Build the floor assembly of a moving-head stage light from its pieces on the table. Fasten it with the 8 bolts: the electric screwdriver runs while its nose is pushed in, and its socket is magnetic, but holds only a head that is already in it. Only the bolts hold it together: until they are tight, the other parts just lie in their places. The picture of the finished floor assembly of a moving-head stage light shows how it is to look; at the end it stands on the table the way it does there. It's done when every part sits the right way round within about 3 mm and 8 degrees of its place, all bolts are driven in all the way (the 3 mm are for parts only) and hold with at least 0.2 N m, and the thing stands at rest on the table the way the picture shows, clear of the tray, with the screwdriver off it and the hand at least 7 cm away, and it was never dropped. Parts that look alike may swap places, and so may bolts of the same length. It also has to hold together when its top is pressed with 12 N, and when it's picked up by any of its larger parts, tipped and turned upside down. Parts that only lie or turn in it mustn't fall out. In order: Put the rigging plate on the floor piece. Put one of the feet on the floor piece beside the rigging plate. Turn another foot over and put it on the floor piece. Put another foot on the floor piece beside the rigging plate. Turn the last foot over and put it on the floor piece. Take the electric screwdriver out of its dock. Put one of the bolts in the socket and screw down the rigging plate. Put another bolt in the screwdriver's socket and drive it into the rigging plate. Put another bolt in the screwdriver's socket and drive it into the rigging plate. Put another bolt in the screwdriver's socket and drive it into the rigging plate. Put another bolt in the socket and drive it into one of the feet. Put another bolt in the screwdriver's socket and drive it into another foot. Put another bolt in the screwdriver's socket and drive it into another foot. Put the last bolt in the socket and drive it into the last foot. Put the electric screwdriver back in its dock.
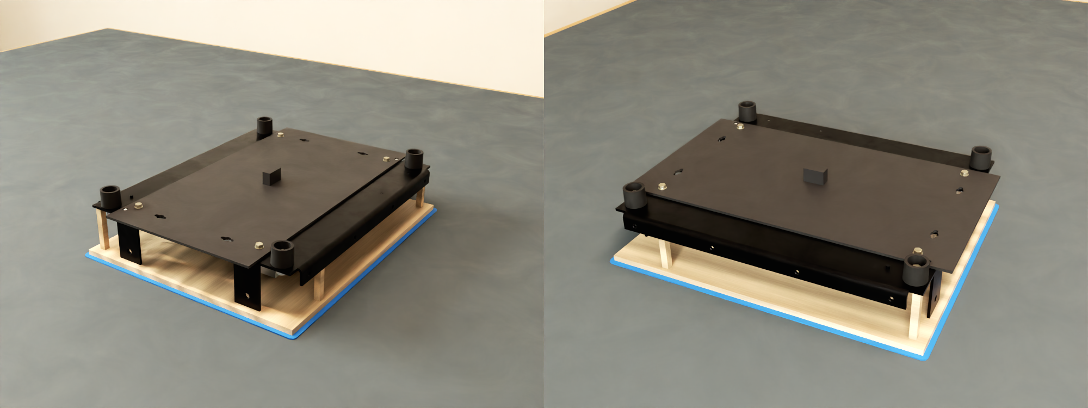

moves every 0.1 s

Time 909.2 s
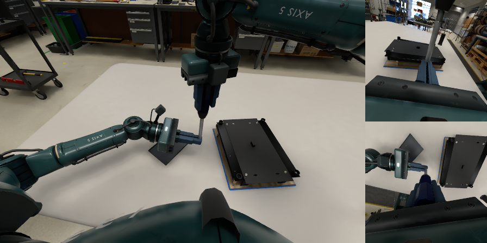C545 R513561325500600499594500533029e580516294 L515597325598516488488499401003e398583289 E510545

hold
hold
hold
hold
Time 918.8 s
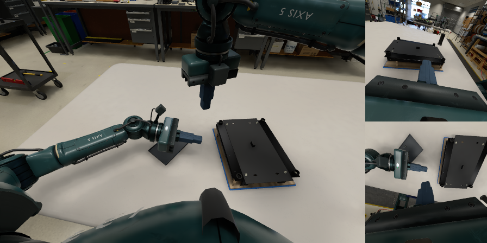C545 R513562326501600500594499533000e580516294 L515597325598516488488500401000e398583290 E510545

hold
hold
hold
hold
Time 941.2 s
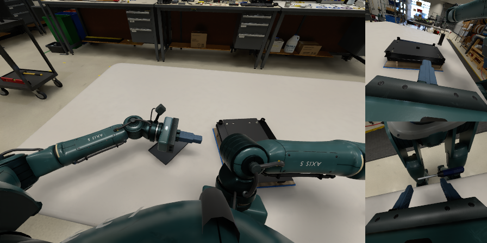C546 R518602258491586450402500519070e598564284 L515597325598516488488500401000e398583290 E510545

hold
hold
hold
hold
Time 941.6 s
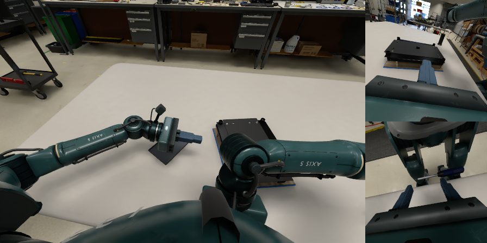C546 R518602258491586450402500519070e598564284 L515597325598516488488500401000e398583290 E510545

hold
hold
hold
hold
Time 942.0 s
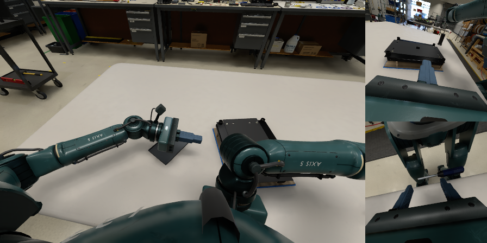C546 R518602258491586450402500519070e598564284 L515597325598516488488500401000e398583290 E510545

hold
hold
hold
hold
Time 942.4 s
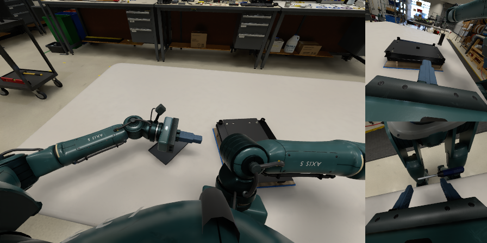C546 R518602258491586450402500519070e598564284 L515597325598516488488500401000e398583290 E510545

hold
hold
hold
hold
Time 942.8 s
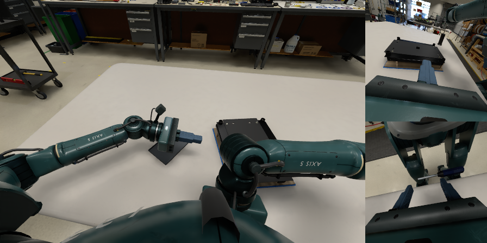C546 R518602258491586450402500519070e598564284 L515597325598516488488500401000e398583290 E510545

hold
hold
hold
hold
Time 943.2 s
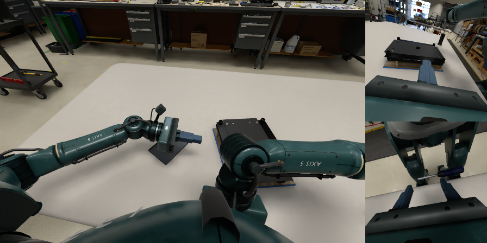C546 R518602258491586450402500519070e598564284 L515597325598516488488500401000e398583290 E510545

hold
hold
hold
hold
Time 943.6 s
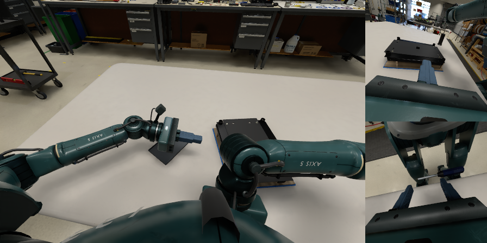C546 R518602258491586450402500519070e598564284 L515597325598516488488500401000e398583290 E510545

hold
hold
hold
hold
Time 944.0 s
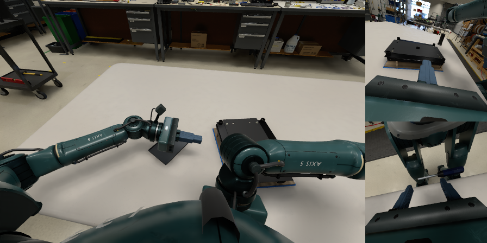C546 R518602258491586450402500519070e598564284 L515597325598516488488500401000e398583290 E510545

hold
hold
hold
hold
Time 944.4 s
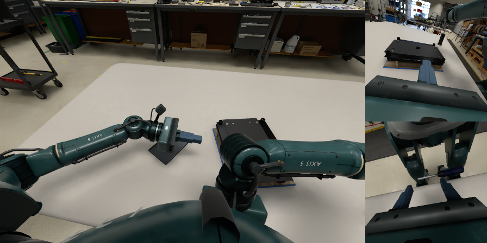C546 R518602258491586450402500519070e598564284 L515597325598516488488500401000e398583290 E510545

hold
hold
hold
hold
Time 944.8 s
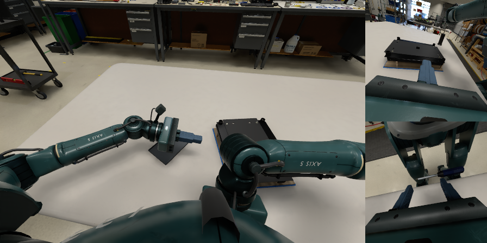C546 R518602258491586450402500519070e598564284 L515597325598516488488500401000e398583290 E510545

hold
hold
hold
hold
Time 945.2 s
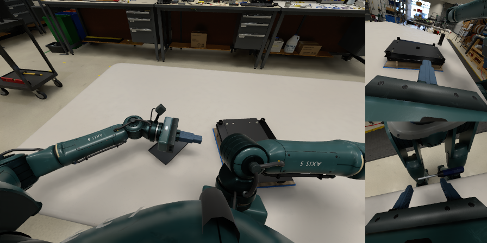C546 R518602258491586450402500519070e598564284 L515597325598516488488500401000e398583290 E510545

hold
hold
hold
hold
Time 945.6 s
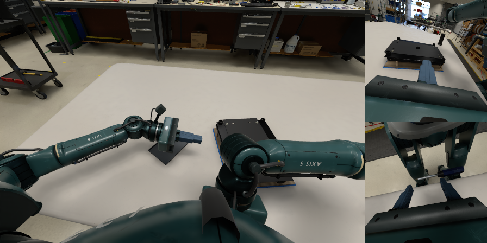C546 R518602258491586450402500519070e598564284 L515597325598516488488500401000e398583290 E510545

hold
hold
hold
hold
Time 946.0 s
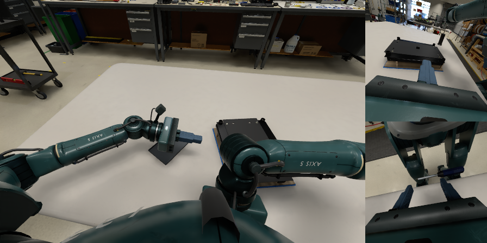C546 R518602258491586450402500519070e598564284 L515597325598516488488500401000e398583290 E510545

hold
hold
hold
hold
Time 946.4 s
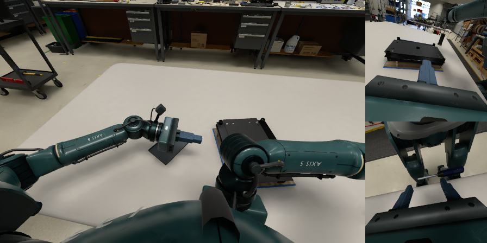C546 R518602258491586450402500519070e598564284 L515597325598516488488500401000e398583290 E510545

hold
hold
hold
hold
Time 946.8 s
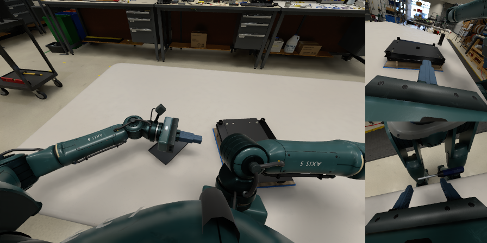C546 R518602258491586450402500519070e598564284 L515597325598516488488500401000e398583290 E510545

hold
hold
hold
hold
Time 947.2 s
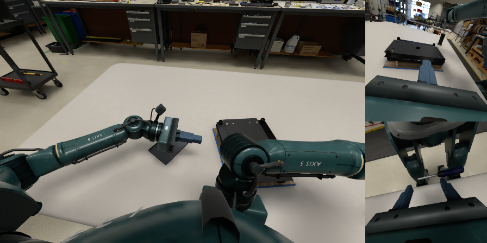C546 R518602258491586450402500519070e598564284 L515597325598516488488500401000e398583290 E510545

hold
hold
hold
hold
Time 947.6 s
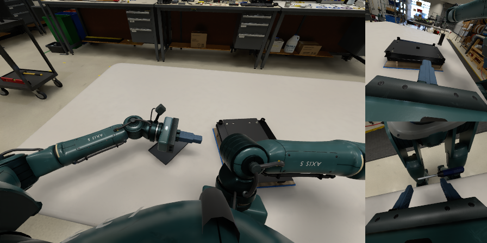C546 R518602258491586450402500519070e598564284 L515597325598516488488500401000e398583290 E510545

hold
hold
hold
hold
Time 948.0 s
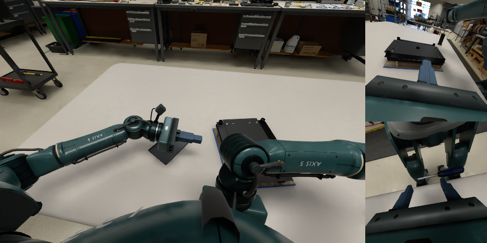C546 R518602258491586450402500519070e598564284 L515597325598516488488500401000e398583290 E510545

hold
hold
hold
hold
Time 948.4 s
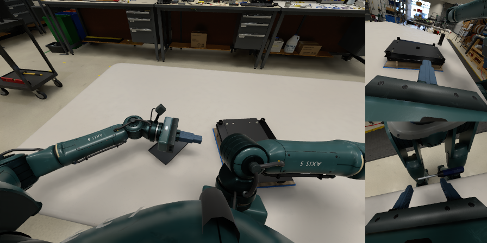C546 R518602258491586450402500519070e598564284 L515597325598516488488500401000e398583290 E510545

hold
hold
hold
hold
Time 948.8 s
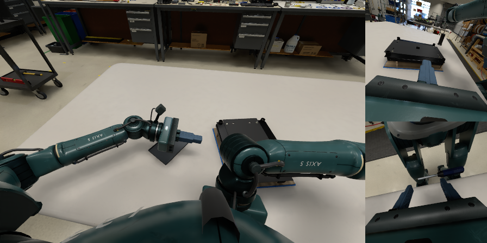C546 R518602258491586450402500519070e598564284 L515597325598516488488500401000e398583290 E510545

hold
hold
hold
hold
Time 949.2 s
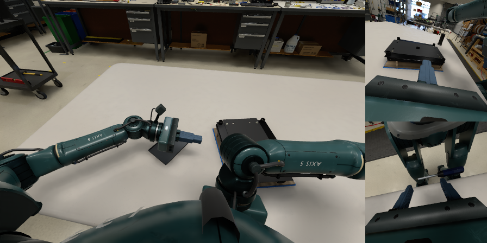C546 R518602258491586450402500519070e598564284 L515597325598516488488500401000e398583290 E510545

hold
hold
hold
hold
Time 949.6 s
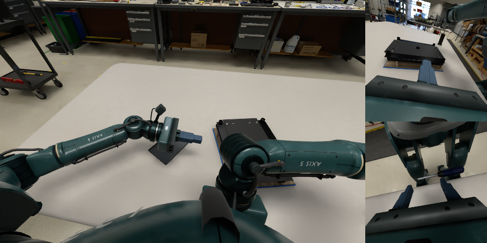C546 R518602258491586450402500519070e598564284 L515597325598516488488500401000e398583290 E510545

hold
hold
hold
hold
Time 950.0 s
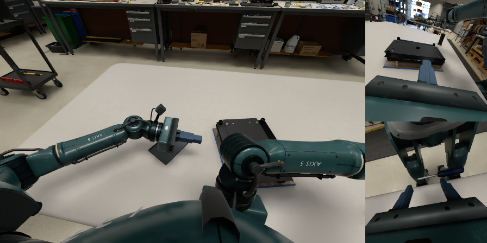C546 R518602258491586450402500519070e598564284 L515597325598516488488500401000e398583290 E510545

hold
hold
hold
hold
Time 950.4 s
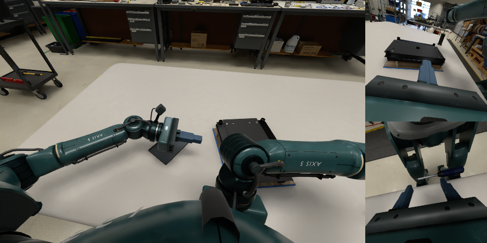C546 R518602258491586450402500519070e598564284 L515597325598516488488500401000e398583290 E510545

hold
hold
hold
hold
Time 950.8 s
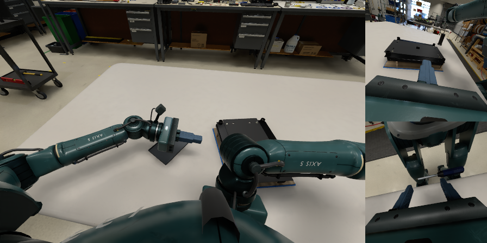C546 R518602258491586450402500519070e598564284 L515597325598516488488500401000e398583290 E510545

hold
hold
hold
hold
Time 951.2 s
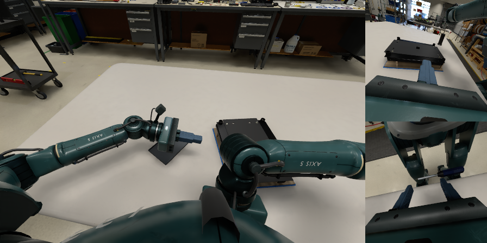C546 R518602258491586450402500519070e598564284 L515597325598516488488500401000e398583290 E510545

hold
hold
hold
hold
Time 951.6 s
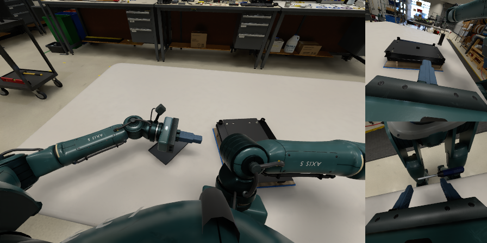C546 R518602258491586450402500519070e598564284 L515597325598516488488500401000e398583290 E510545

hold
hold
hold
hold
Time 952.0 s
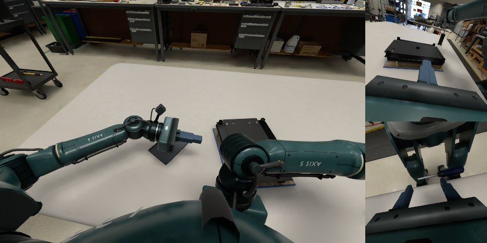C546 R518602258491586450402500519070e598564284 L515597325598516488488500401000e398583290 E510545

hold
hold
hold
hold
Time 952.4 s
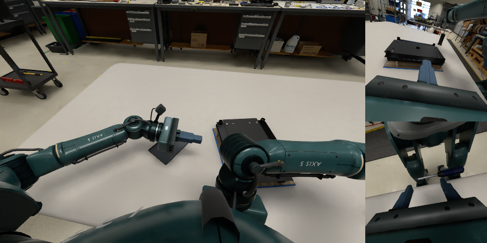C546 R518602258491586450402500519070e598564284 L515597325598516488488500401000e398583290 E510545

hold
hold
hold
hold
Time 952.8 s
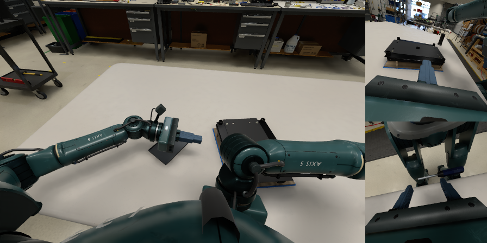C546 R518602258491586450402500519070e598564284 L515597325598516488488500401000e398583290 E510545

hold
hold
hold
hold
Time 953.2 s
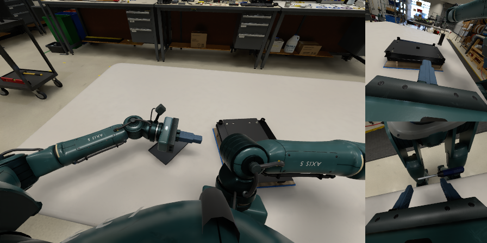C546 R518602258491586450402500519070e598564284 L515597325598516488488500401000e398583290 E510545

hold
hold
hold
hold
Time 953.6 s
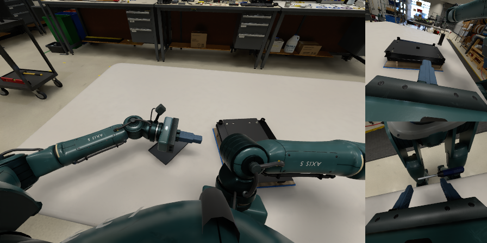C546 R518602258491586450402500519070e598564284 L515597325598516488488500401000e398583290 E510545

hold
hold
hold
hold
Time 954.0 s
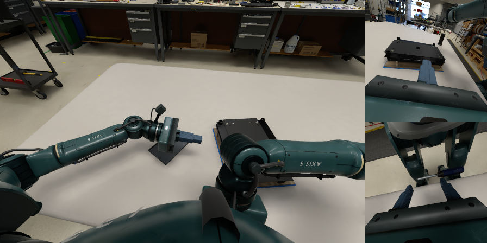C546 R518602258491586450402500519070e598564284 L515597325598516488488500401000e398583290 E510545

hold
hold
hold
hold
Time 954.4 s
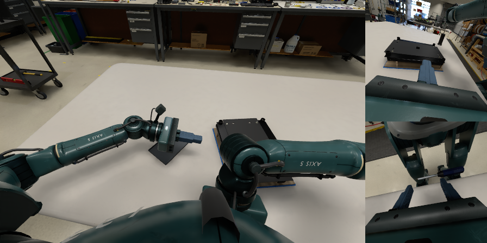C546 R518602258491586450402500519070e598564284 L515597325598516488488500401000e398583290 E510545

hold
hold
hold
hold
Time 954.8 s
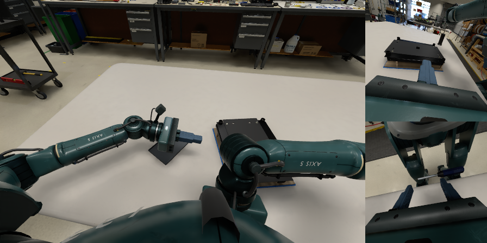C546 R518602258491586450402500519070e598564284 L515597325598516488488500401000e398583290 E510545

hold
hold
hold
hold
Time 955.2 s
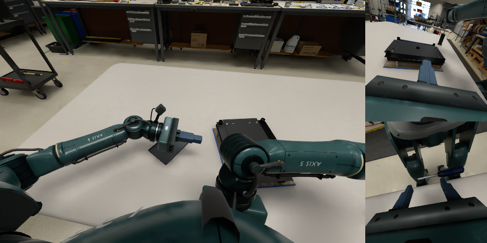C546 R518602258491586450402500519070e598564284 L515597325598516488488500401000e398583290 E510545

hold
hold
hold
hold
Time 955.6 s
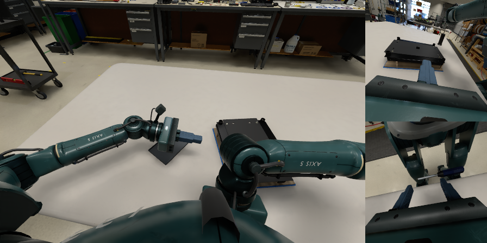C546 R518602258491586450402500519070e598564284 L515597325598516488488500401000e398583290 E510545

hold
hold
hold
hold
